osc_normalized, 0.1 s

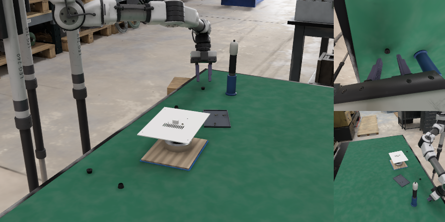R 526 505 48, 21 -37 -91, 87 50 0, 40. Base. Camera 1208 -1126 670, -43 81 -40, 88 47 -1

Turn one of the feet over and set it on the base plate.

[-0.001, 0.000, -0.007, -0.043, -0.026, 0.000, 0.27, 0.000, 0.000, 0.000]
